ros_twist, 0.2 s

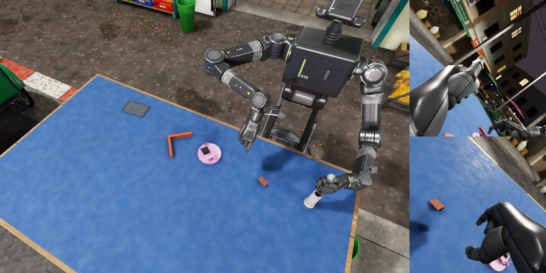R 493 -156 142, 0 0 -100, 100 -1 0, 32, tips 15 14 124, 15 79 125, 6 43 74, -10 40 66, -21 39 59. L 541 140 211, -4 -97 25, -98 -1 -19, 0, tips 66 -95 79, 23 -58 91, 5 -54 88, -12 -50 84, -30 -58 84. Base. Camera 1133 -59 1065, -52 -27 -81, -45 89 -1

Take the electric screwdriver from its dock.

right_twist: {linear: {x: 0.002, y: -0.001, z: -0.001}, angular: {x: 0.00, y: 0.00, z: 0.00}}
right_gripper: {position: 0.032}
right_thumb: {thumb_x: 0.000, thumb_y: 0.000, thumb_z: 0.000}
right_index: {index_x: 0.000, index_y: 0.000, index_z: 0.000}
right_middle: {middle_x: 0.000, middle_y: 0.000, middle_z: 0.000}
right_ring: {ring_x: 0.000, ring_y: 0.000, ring_z: 0.000}
right_little: {little_x: 0.000, little_y: 0.000, little_z: 0.000}
left_twist: {linear: {x: 0.004, y: -0.002, z: 0.046}, angular: {x: 0.00, y: 0.00, z: 0.00}}
left_gripper: {position: 0.000}
left_thumb: {thumb_x: 0.000, thumb_y: 0.000, thumb_z: 0.000}
left_index: {index_x: 0.000, index_y: 0.000, index_z: 0.000}
left_middle: {middle_x: 0.000, middle_y: 0.006, middle_z: -0.003}
left_ring: {ring_x: 0.000, ring_y: 0.006, ring_z: -0.004}
left_little: {little_x: 0.000, little_y: 0.000, little_z: 0.000}
cmd_vel: {linear: {x: 0.000, y: 0.000}, angular: {z: 0.00}}
